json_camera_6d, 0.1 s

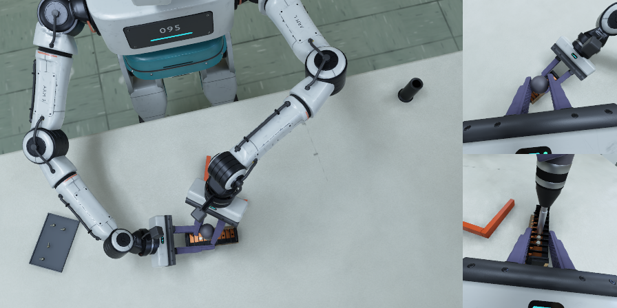R -65 236 1233, 82 6 57, 12 95 -27, 38. L -61 196 1086, -20 63 75, -90 -43 12, 35. Base. Camera 1278, 1 -28 -96
{"right": {"position": [-0.065, 0.236, 1.233], "rotation": [0.557, -0.296, -0.776, 0.123, 0.954, -0.275], "gripper": 0.038}, "left": {"position": [-0.061, 0.196, 1.086], "rotation": [-0.393, 0.648, -0.653, -0.897, -0.426, 0.117], "gripper": 0.035}, "base": [0.000, 0.000, 0.000]}

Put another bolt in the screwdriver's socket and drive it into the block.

{"right": {"position": [-0.066, 0.236, 1.235], "rotation": [0.559, -0.294, -0.775, 0.120, 0.954, -0.275], "gripper": 0.029}, "left": {"position": [-0.061, 0.192, 1.072], "rotation": [-0.394, 0.648, -0.652, -0.897, -0.425, 0.119], "gripper": 0.026}, "base": [0.000, 0.000, 0.000]}
